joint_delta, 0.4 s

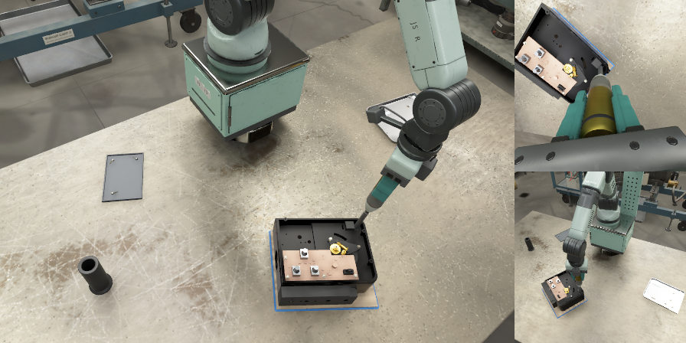R joints -14 36 -11 101 5 47 -19, 479 4 225, -5 -6 -100, -35 94 -4, 33. Camera 662 -489 829, -46 40 -80, 57 82 8

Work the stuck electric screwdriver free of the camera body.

R506502504495504504495468
